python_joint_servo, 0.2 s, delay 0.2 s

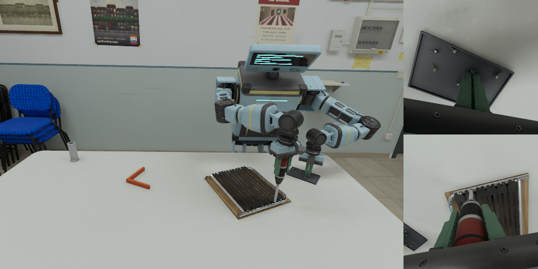R joints 117 10 -81 58 -96 98 25, 624 -73 180, -1 -1 -100, 39 -92 0, 37. L joints 92 46 -86 125 -113 88 -128, 378 172 15, -1 0 -100, 46 89 0, 2. Torso joints 385. Base. Camera 1411 -408 654, -92 2 -38, 1 100 2
right.servo_j([2.049, 0.167, -1.410, 1.018, -1.671, 1.707, 0.435])
right.gripper.move(0.037)
left.servo_j([1.607, 0.796, -1.502, 2.189, -1.980, 1.545, -2.235])
left.gripper.move(0.002)
torso.move(0.385)
base.move(0.000, 0.000, 0.000)

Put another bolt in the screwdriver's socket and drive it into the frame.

right.servo_j([2.045, 0.171, -1.411, 1.026, -1.674, 1.701, 0.438])
right.gripper.move(0.027)
left.servo_j([1.605, 0.796, -1.503, 2.188, -1.982, 1.543, -2.235])
left.gripper.move(0.003)
